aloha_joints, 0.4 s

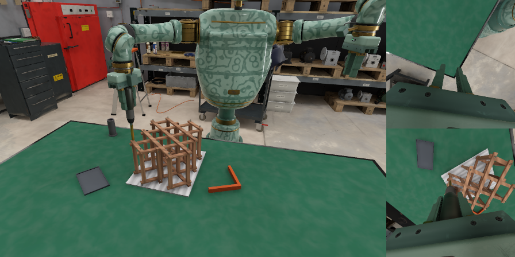R joints 91 65 -88 83 -125 108 -75, 489 -447 325, 2 2 -100, -85 53 0, 34. L joints 110 58 -91 96 145 -127 -8, 464 336 446, 0 0 -100, -100 5 0, 26. Torso joints 418. Base. Camera 1241 -232 628, -88 2 -47, 2 100 2
[1.919, 1.006, -1.588, 1.670, 2.531, -2.217, -0.147, 0.24, 1.595, 1.131, -1.530, 1.441, -2.175, 1.884, -1.305, 0.31, 0.418, 0.000, 0.000, 0.000]

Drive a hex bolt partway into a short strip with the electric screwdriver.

[1.919, 1.004, -1.588, 1.668, 2.532, -2.218, -0.146, 0.24, 1.585, 1.129, -1.529, 1.439, -2.174, 1.871, -1.299, 0.22, 0.418, 0.000, 0.000, 0.000]
